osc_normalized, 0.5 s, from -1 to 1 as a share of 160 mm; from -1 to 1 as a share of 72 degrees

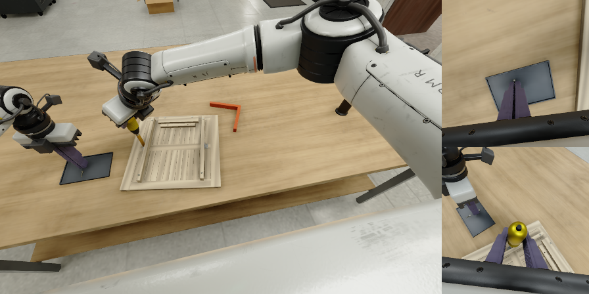R 566 175 147, 44 44 -79, 71 -71 0, 32. L 529 370 19, -3 0 -100, -14 -99 0, 2. Base. Head -12 55. Camera 141 -15 540, 56 -12 -82, -21 -98 0

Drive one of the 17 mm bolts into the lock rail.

[-0.004, 0.004, -0.014, 0.000, 0.000, 0.000, 1.00, -0.052, -0.228, 0.252, -0.085, -0.173, -0.072, 1.00, 0.000, 0.000, 0.000, 0.000, 0.000]
